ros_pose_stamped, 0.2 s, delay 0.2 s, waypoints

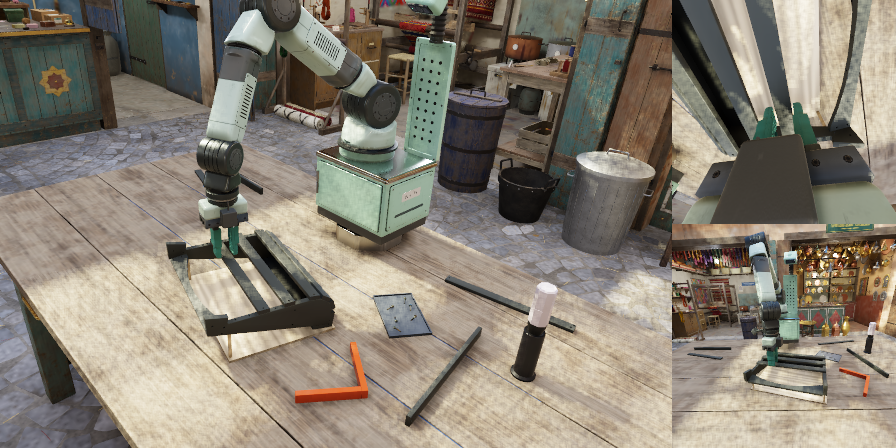R 461 -27 113, 0 -1 -100, 97 -26 0, 27. Camera 998 838 713, -63 -62 -47, -71 70 5
pose: {position: {x: 0.4605, y: -0.0272, z: 0.1131}, orientation: {x: 0.794, y: 0.608, z: -0.001, w: 0.003}}
gripper: {position: 0.0266}

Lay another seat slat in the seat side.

pose: {position: {x: 0.4554, y: -0.0475, z: 0.1183}, orientation: {x: 0.794, y: 0.608, z: 0.000, w: -0.001}}
gripper: {position: 0.0030}
